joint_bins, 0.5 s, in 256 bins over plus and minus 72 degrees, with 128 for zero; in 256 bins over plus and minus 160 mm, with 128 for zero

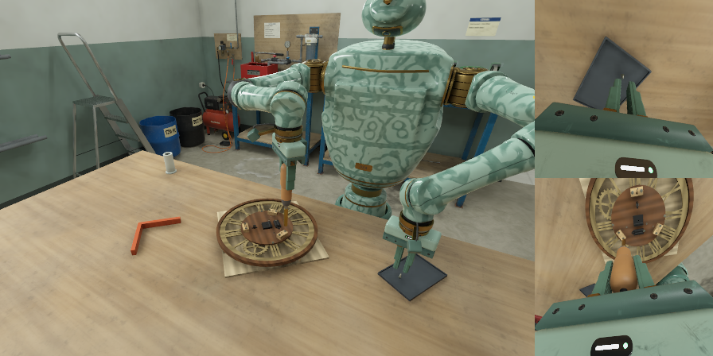R joints 94 29 -81 92 127 -120 -34, 522 -124 211, 0 0 -100, -67 -74 0, 34. L joints 102 33 -123 96 -110 68 36, 492 189 39, 0 0 -100, -14 -99 0, 12. Torso joints 287. Base. Camera 1099 160 578, -75 -45 -49, -51 86 -1

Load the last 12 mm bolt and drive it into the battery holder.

128 128 128 128 128 128 128 56 129 125 125 123 133 124 75 28 128 128 128 128
